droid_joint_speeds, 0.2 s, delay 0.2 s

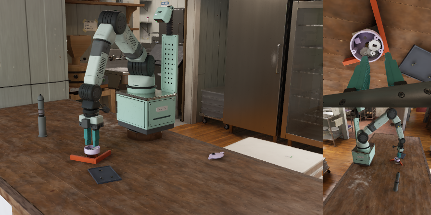R joints -26 48 -4 110 8 23 -4, 418 142 88, -1 0 -100, -33 94 0, 31. Camera 1214 1442 597, -66 -71 -23, -74 68 1

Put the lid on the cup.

[-0.01, -0.03, 0.00, 0.01, -0.01, 0.02, -0.01, 0.63]
